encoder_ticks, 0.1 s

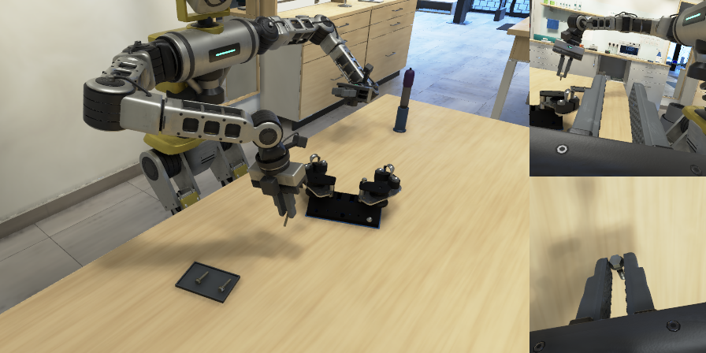R joints 96 50 -106 101 -88 64 -49, 480 -196 108, 14 20 -97, 98 13 17, 13. L joints 43 87 -83 92 11 95 -132, 299 312 204, 0 -96 26, -100 -1 -4, 24. Torso joints 364. Base. Camera 919 -796 638, -55 66 -51, 77 64 0
3137,2619,837,3193,1052,2774,1488,13,2538,3037,1107,3096,2178,3124,547,24,364,0,0,2048

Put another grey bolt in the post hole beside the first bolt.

3107,2576,877,3152,1125,2690,1501,0,2542,3043,1110,3103,2180,3122,554,24,360,0,0,2048
